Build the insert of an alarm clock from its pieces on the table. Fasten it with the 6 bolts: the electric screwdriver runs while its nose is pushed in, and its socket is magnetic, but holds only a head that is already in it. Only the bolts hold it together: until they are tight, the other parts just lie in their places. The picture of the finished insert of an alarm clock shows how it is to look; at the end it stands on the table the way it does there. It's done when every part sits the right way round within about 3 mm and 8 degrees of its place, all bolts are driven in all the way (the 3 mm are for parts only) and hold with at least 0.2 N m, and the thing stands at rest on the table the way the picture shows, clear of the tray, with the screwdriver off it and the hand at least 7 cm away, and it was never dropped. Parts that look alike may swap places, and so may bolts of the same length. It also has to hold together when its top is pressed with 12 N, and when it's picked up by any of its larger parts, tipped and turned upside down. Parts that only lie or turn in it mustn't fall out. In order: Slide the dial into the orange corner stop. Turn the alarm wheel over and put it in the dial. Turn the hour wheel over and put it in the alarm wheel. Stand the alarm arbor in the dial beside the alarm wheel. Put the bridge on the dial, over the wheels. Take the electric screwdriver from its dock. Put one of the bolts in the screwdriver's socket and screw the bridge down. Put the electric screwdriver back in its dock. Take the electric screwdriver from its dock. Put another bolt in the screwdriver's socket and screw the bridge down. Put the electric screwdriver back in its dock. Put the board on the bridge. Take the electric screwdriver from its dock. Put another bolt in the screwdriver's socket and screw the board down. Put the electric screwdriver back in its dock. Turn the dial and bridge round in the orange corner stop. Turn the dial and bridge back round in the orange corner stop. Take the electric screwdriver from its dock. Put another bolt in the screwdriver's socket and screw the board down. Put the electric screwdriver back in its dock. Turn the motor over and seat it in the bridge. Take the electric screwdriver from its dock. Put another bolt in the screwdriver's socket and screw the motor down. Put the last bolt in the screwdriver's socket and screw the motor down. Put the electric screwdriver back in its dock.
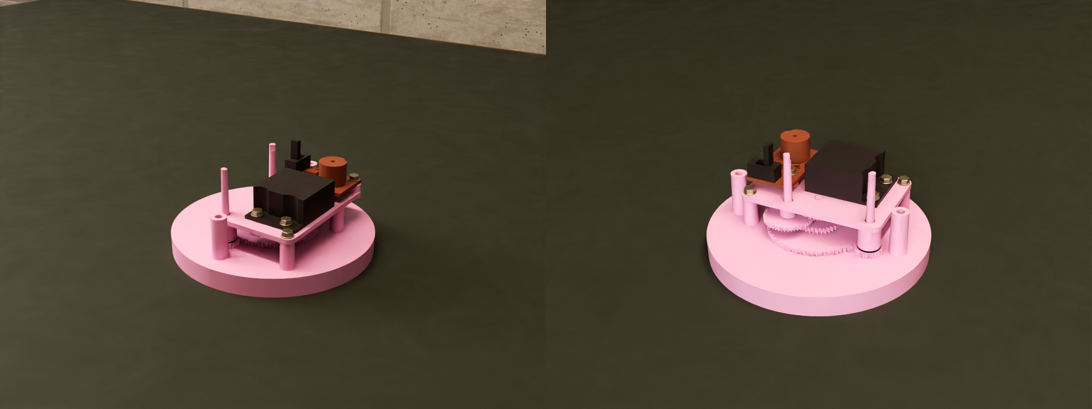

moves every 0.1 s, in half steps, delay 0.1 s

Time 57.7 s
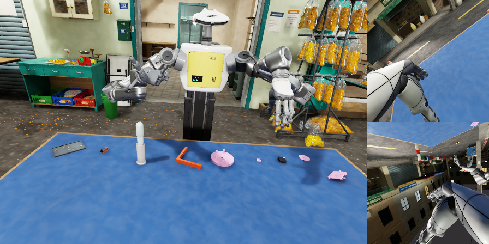C526 R468537429483449416595515472104t509490633i525612635m506613635r489613631e400590537 L591573429500600502502498600104t509510633i525388635m507387635r489387631e653567502

R528660505591496383500e529546508
R544662521589500394500e527542507
R554656538585506403500e526536508
R558644550580510417500e524532507
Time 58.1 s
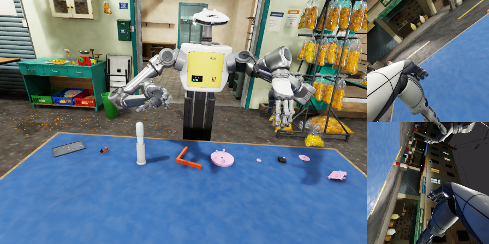C526 R474575430476532408582456463104t509490633i525612635m506613635r489613631e407601540 L591573429500600502502498600104t509510633i525388635m507387635r489387631e653567502

R558628560576512429500e523528506
R556612566568512440500e520524507
R553592567560512452500e517520504
R545572561552512463500e515516503
